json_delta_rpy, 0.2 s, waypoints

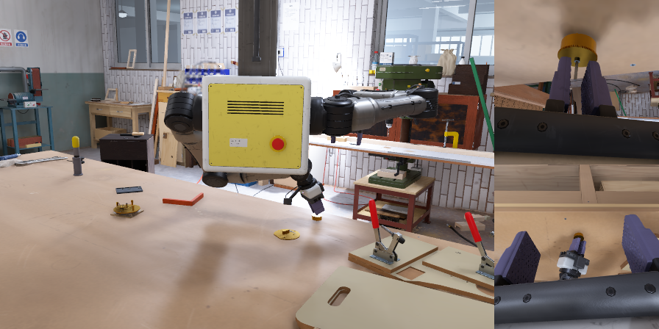R 490 -331 267, -8 3 -100, -34 -94 0, 93. L 268 -213 47, 14 -40 -90, 93 36 -1, 16. Base. Camera -1278 -87 557, 97 9 -22, 9 -100 1

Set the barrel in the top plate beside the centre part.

{"right": {"position": {"x": -0.3, "y": 0.1, "z": 0.0}}, "left": {"position": {"x": 0.8, "y": -2.8, "z": -1.0}}, "base": {"forward": -0.1, "left": 0.0, "turn_left": 0.0}}
